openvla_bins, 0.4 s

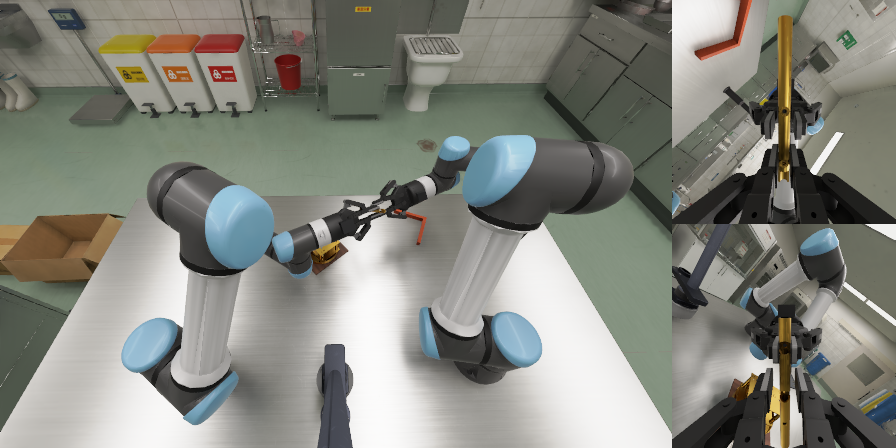R 136 -51 813, -88 38 -28, -34 -92 -20, 24. L 106 -33 776, 90 -35 27, -31 -93 -18, 11. Camera 856, 0 -60 -80

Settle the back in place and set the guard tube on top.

128 128 128 128 128 128 1 128 128 128 128 128 128 0
